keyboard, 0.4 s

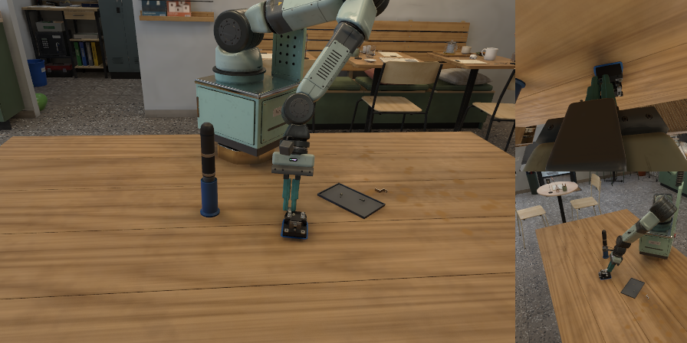R 88 467 748, -5 91 -42, 99 0 -13, 7. Camera 508, 1 45 89, 100 -3 0

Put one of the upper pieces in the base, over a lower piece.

> d1 s1 x7
